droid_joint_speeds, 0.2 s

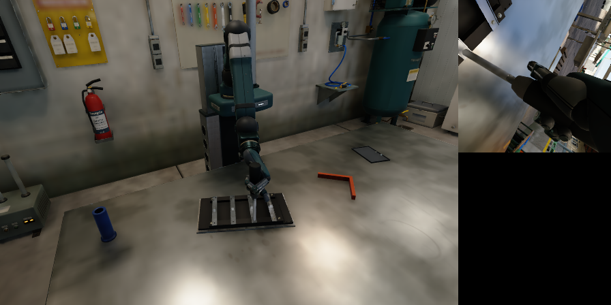R joints 21 49 96 -25 -83, 709 -285 158, 40 -80 -46, 82 53 -22, 0, tips 66 96 79, 21 32 73, 5 29 65. Torso joints 645. Base. Camera 1212 -543 600, -81 35 -47, 42 91 -5

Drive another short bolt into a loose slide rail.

[0.00, 0.00, 0.02, -0.02, 0.00, 1.00, 0.000, 0.000, 0.000, 0.000, 0.000, 0.000, 0.000, 0.000, 0.000, 0.000, 0.000, 0.000, 0.00]
